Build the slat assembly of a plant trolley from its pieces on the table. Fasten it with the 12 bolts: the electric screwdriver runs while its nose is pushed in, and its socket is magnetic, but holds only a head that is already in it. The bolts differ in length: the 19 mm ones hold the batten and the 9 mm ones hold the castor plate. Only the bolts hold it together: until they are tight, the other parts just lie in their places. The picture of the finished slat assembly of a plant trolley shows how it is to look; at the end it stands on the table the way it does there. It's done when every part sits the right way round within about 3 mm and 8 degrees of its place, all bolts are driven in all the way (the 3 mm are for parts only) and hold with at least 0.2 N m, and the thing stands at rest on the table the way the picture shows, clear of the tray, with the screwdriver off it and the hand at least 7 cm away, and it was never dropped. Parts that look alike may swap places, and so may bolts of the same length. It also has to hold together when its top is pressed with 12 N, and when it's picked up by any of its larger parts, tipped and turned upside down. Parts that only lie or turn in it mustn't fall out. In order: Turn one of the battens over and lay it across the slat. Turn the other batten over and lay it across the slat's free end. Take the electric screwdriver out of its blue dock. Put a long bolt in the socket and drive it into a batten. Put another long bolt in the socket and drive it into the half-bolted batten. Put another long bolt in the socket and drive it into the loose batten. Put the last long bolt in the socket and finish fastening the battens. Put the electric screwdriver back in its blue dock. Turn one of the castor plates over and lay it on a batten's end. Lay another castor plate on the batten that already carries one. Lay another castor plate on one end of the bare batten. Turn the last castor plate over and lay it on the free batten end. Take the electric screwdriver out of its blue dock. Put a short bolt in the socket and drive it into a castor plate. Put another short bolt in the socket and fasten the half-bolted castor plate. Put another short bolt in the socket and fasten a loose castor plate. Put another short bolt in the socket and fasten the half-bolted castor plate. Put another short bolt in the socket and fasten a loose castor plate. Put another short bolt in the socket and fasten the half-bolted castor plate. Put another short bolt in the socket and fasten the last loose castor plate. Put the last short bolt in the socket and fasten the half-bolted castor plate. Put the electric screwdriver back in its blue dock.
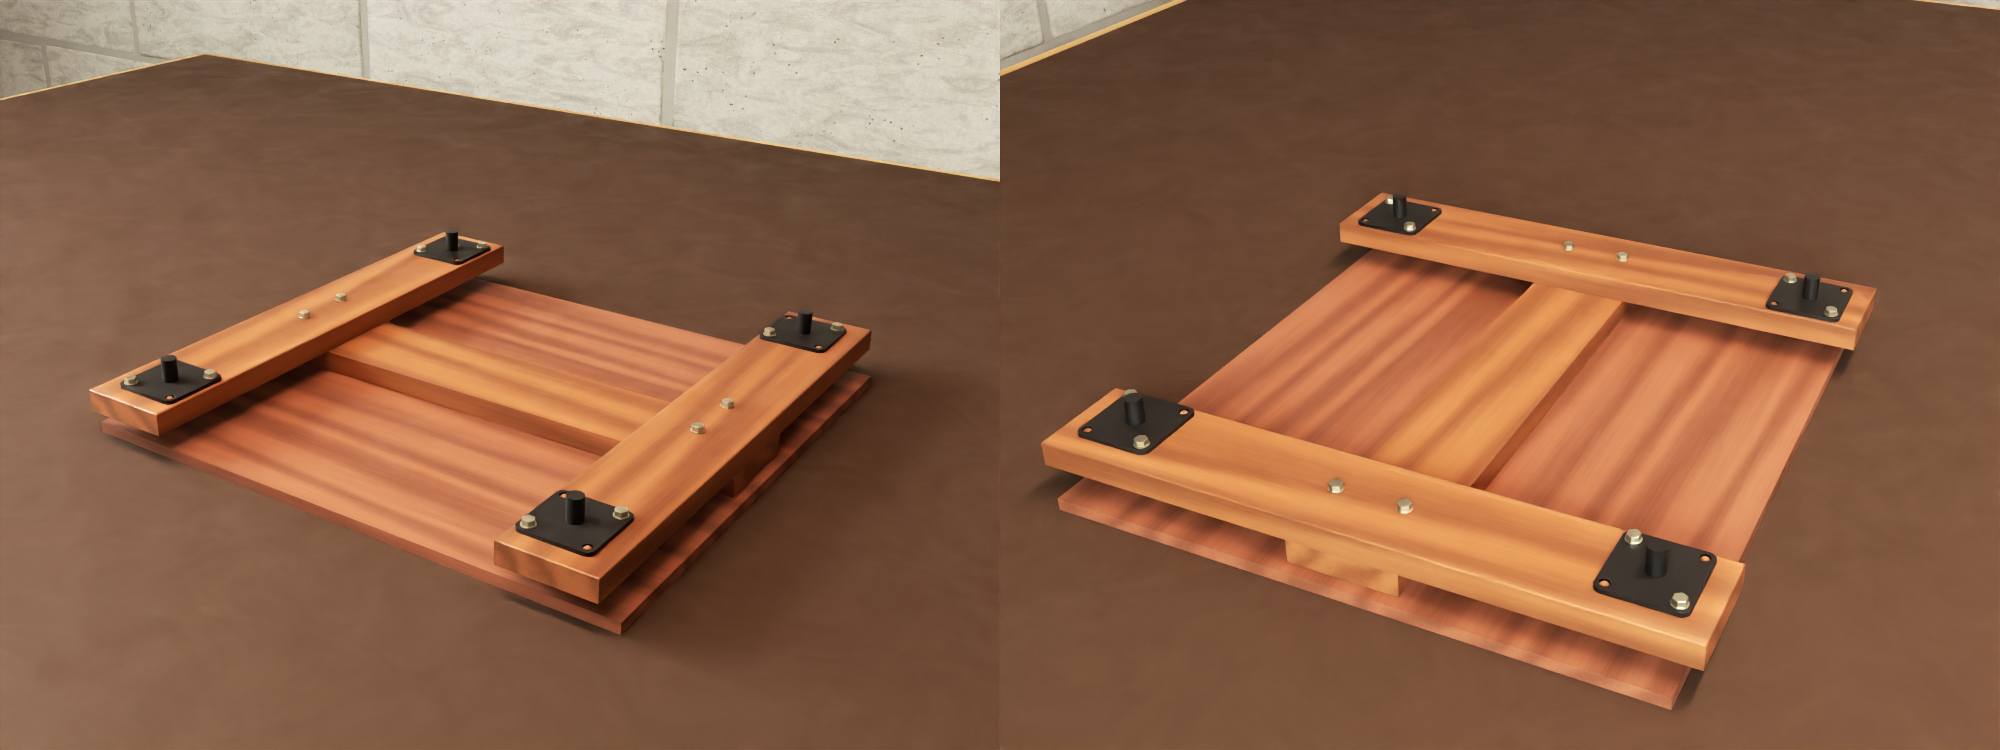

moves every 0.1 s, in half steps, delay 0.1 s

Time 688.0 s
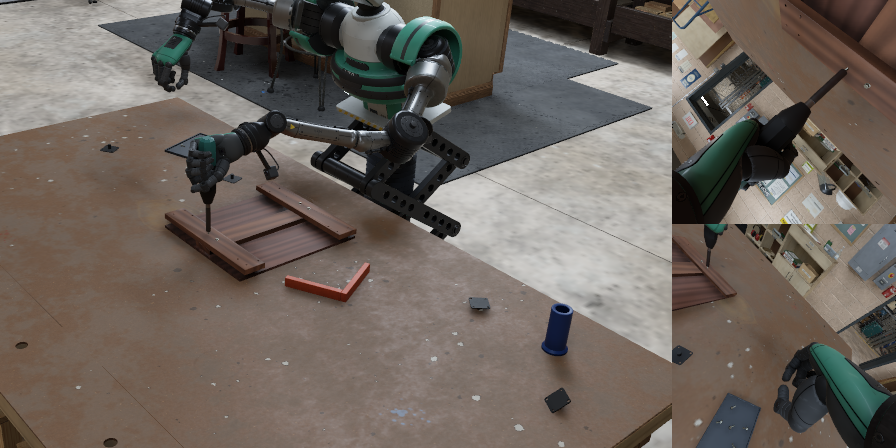C528 R410694787501600499443500418000t518536606i519558608m506543574r490540566l479539559e426658892 L441694656478513403594475476000t537435602i520465572m505467572r492472569l479472568e548694729

hold
L499512502l499489479
hold
hold
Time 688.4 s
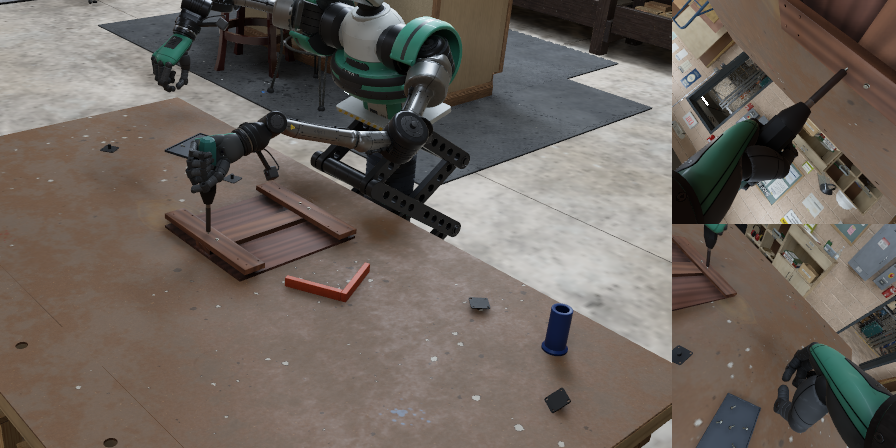C528 R410694787501600499443500418000t518536606i519558608m506543574r490540566l479539559e426658892 L441694656478513403594475476000t537435602i520465572m505467572r491472569l479472568e548694729

Lt498496497
L502512501
hold
hold
